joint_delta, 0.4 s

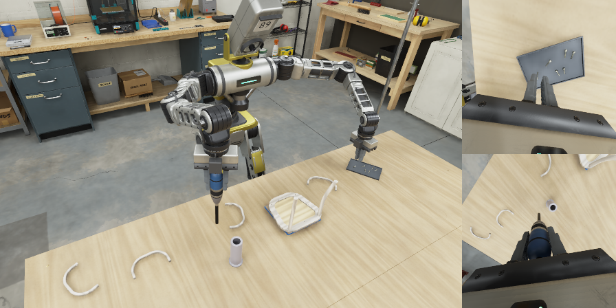R joints 101 36 -75 42 80 -111 -145, 567 -376 342, 1 -1 -100, 49 87 0, 35. L joints 79 70 -101 90 82 -69 113, 427 433 57, 2 6 -100, 100 2 2, 10. Torso joints 403. Base. Camera 1118 -639 907, -70 39 -60, 48 88 2

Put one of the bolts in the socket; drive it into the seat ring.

R505497500494499496498490 L516488454479529526530500 T497 B500500500
